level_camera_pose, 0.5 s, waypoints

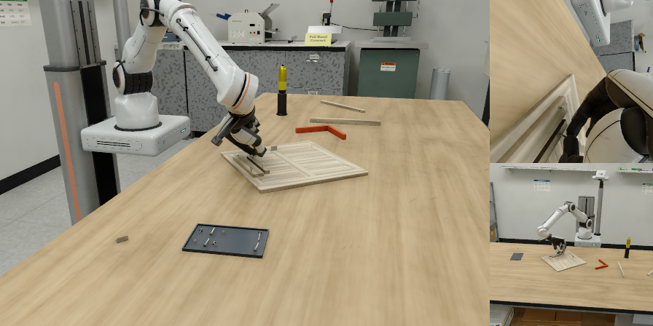R 27 375 1107, 53 77 35, -58 3 81, 0, tips 24 55 154, 26 76 157, 9 62 97, -14 58 86, -30 57 78. Base. Camera 1167, 0 34 94, 100 1 0
R507594527553577535442503581000t500500500i500500500m500500500r500500500l500500500 B500500500

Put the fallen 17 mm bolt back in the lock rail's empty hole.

R506594526560569540442503582000t500502499i500499499l500500501
